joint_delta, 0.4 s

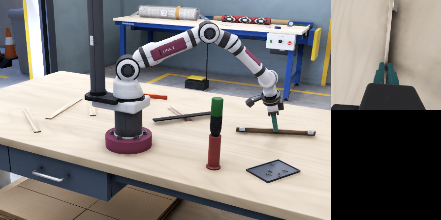R joints 59 60 72 24 39 -23, 364 -457 31, 43 -11 -90, -87 -33 -37, 6. Camera -1171 -719 600, 85 42 -32, 44 -90 2

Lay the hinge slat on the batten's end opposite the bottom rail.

R497498500487498514494
